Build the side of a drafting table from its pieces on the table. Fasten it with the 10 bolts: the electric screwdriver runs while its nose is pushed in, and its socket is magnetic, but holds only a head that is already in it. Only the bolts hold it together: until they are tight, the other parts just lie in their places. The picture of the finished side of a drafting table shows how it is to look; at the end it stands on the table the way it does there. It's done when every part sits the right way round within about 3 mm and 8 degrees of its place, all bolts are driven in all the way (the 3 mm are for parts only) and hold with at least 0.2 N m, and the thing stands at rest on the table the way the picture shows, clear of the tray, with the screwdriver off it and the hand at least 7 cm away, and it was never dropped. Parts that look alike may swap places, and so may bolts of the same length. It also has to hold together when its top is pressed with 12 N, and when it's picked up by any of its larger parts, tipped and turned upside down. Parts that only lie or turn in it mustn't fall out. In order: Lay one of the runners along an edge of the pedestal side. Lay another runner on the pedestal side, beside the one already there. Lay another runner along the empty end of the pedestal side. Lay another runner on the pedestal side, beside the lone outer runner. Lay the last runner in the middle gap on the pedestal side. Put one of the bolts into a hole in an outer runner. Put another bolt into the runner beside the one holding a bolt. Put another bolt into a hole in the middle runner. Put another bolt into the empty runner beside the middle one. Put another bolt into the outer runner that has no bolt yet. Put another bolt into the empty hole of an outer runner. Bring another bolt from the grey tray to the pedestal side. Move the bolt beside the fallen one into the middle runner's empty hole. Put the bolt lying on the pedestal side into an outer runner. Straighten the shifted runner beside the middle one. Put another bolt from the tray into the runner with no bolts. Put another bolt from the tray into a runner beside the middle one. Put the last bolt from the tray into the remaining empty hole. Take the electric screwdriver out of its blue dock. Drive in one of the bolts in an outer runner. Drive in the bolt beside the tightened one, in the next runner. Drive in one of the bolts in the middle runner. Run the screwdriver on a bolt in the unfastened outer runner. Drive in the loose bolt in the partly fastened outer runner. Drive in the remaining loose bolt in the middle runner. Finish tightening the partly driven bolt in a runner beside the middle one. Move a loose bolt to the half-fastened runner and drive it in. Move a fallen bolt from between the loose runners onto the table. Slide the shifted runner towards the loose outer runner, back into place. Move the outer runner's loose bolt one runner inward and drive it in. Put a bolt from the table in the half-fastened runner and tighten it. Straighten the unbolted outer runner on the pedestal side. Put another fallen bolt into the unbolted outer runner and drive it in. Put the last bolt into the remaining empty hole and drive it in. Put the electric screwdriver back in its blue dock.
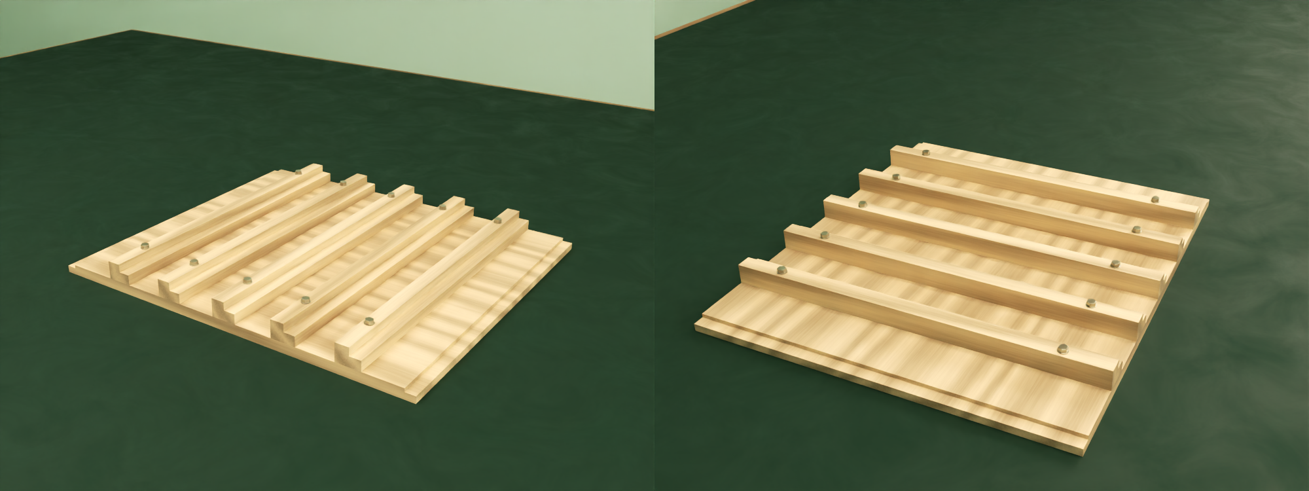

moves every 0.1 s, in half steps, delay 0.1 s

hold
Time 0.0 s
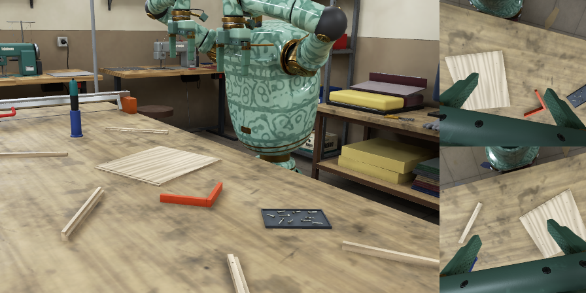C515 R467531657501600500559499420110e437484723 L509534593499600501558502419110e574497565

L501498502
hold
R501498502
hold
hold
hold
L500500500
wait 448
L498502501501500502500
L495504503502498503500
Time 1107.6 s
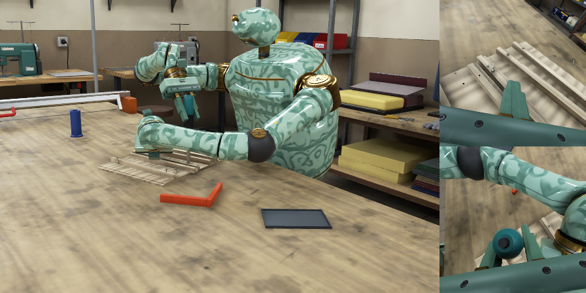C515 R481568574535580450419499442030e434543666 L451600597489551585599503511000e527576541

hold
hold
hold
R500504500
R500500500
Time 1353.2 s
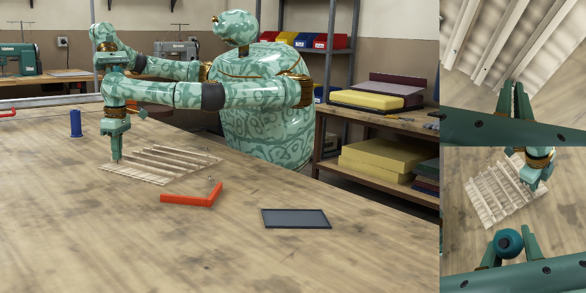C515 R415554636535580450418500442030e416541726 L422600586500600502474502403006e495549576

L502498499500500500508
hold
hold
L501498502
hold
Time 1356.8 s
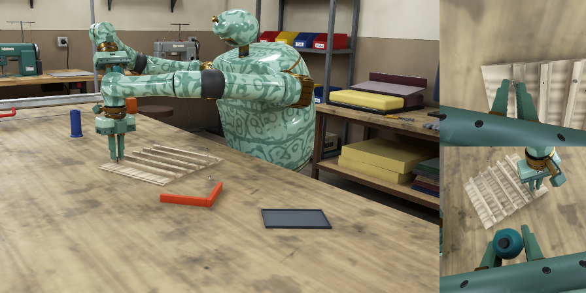C515 R415554636535580450418500442030e416541726 L424600584499600499584502554014e495541578

L500498500501602502500
L502498499500602500500
L502498499500598500500
L501498502500586500500
L501498502500572500500
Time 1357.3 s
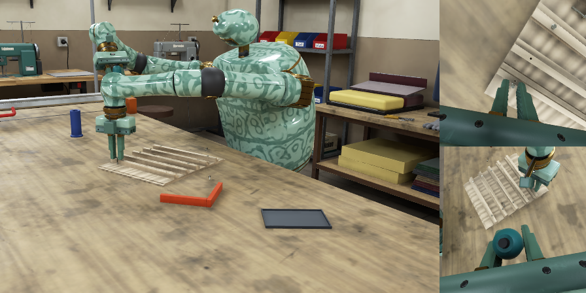C515 R415554636535580450418500442030e416541726 L422600584498600501594502465014e495540578

L503498501500552500500
L503498501500534500500
L503498501500516500500
L501498502
hold
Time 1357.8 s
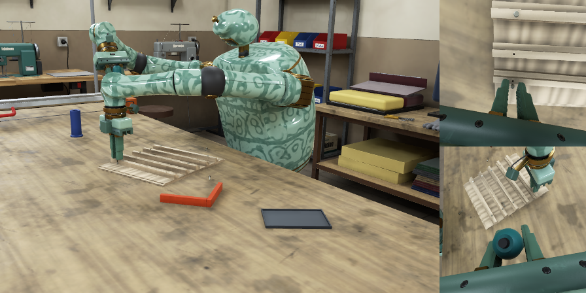C515 R415554636535580450418500442030e416541726 L422600584499600502570502429014e495539578

hold
hold
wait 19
L501498502500500500496
hold
L501498502500500500496
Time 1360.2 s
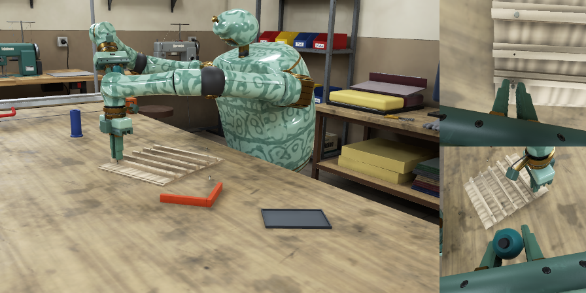C515 R415554636535580450418500442030e416541726 L422600584499600502571502429010e495539578

L503498501500500500497
L503498501500500500497
hold
hold
hold
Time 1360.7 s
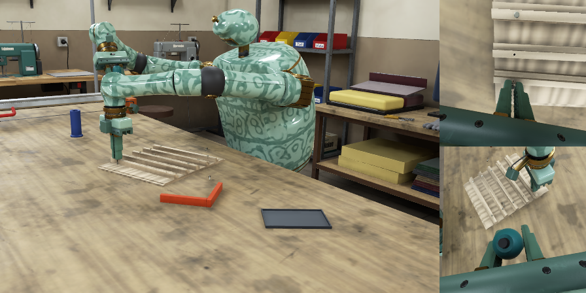C515 R415554636535580450418500442030e416541727 L422600584499600502571502429006e495539578

hold
hold
hold
hold
L503498501500494500500
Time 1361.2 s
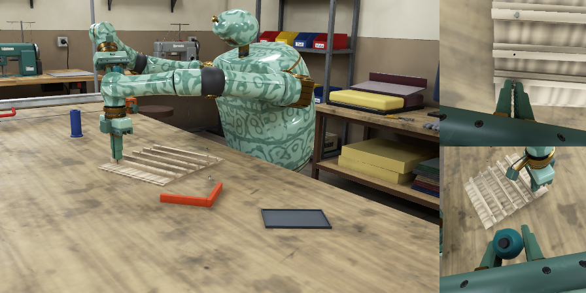C515 R415554636535580450418500442030e416541726 L422600584499600502571502429006e495539578

L503498501500484500500
L503498501500470500500
L503498501500456500500
L503498501500442500500
L501498502500430500500e500510500
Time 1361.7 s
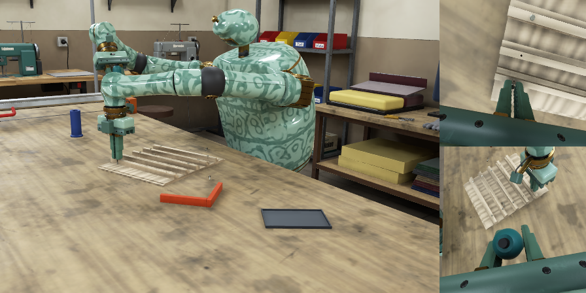C515 R415554636535580450418500442030e416541726 L422600584498600501586502450006e495539577

L501498502500422500500
L503498501500420500500
L503498501500420500500
L502498499500420500500
L503498501500422500500
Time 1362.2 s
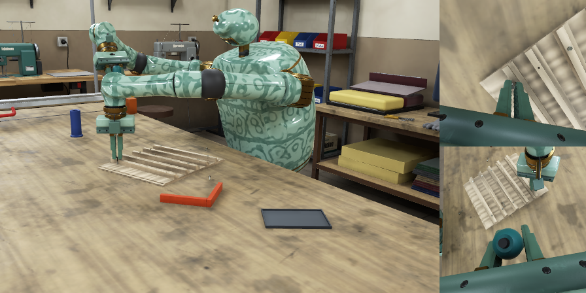C515 R415554636535580450418500442030e416540727 L423600584498600500598502519006e495541577

L503498501500422500500
L503498501500420500500
L503498501499420498500
L503498501499422498500
L503498501500422500500
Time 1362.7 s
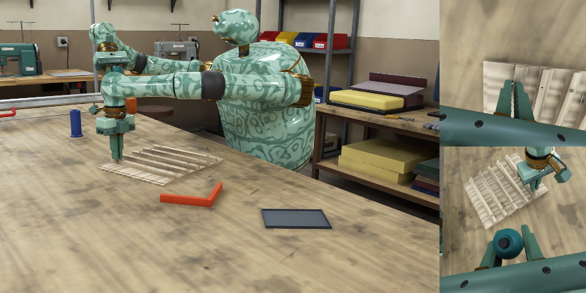C515 R415554636535580450418500442030e416540727 L424600584499600499561501579006e495541577

L503500501500422500500
L503500501500422500500
L503500501499420498500
L503500501499420498500
L503500501500422500500
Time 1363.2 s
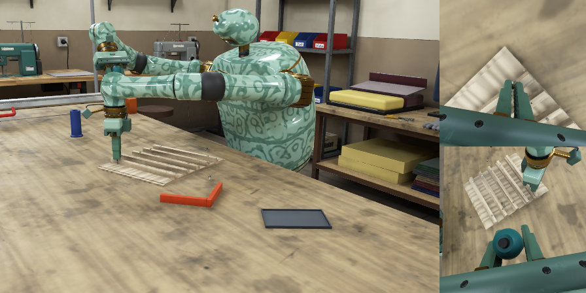C515 R415554636535580450418500442030e416540727 L424600585500600499493501600006e495542577

L503500501500420500500
L503500501500422500500
L503500501499422498500
L503500501500420500500e499512498
L502498503500420500500
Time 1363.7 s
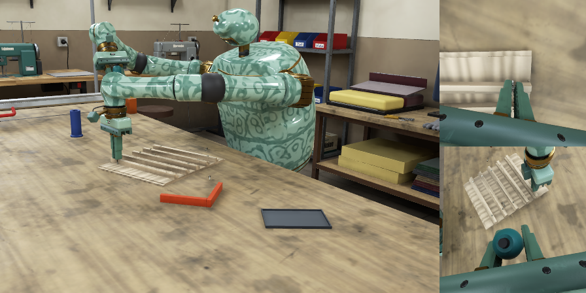C515 R415554636535580450418500442030e416540727 L424600586501600499429502570006e495543577

L503498501500420500500
L501498502502422499500
L501500502502422499500
L502500503500422500500
L502500503500420500500
